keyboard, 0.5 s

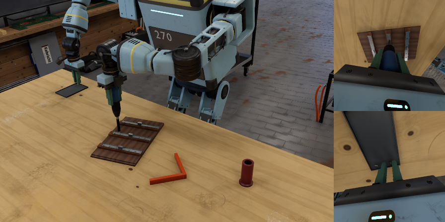R -513 803 1760, 0 100 0, -78 0 62, 16. L -227 656 1242, 0 100 1, 63 -1 77, 35. Base. Camera 836, -2 50 87, 100 3 0

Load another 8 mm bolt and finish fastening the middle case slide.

L> d2 f7 s2 x35
